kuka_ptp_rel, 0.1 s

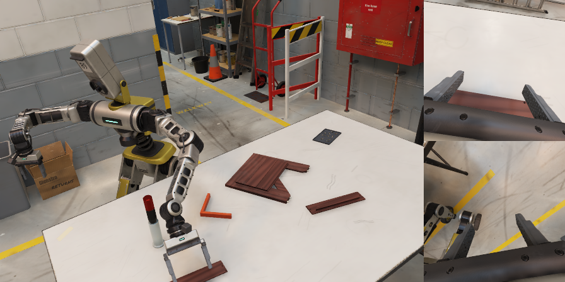R joints 86 63 -80 113 -89 97 22, 401 -271 137, 0 0 -100, 48 -88 0, 76. L joints 97 63 -123 57 -115 42 65, 554 662 80, 44 55 -71, 77 -64 -2, 108. Torso joints 321. Base. Camera 1168 1166 982, -75 -45 -49, -46 88 -11

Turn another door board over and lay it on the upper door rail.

L: PTP_REL {A1 -0.31, A2 -0.01, A3 0.03, A4 -0.19, A5 -0.06, A6 -0.44, A7 0.39}
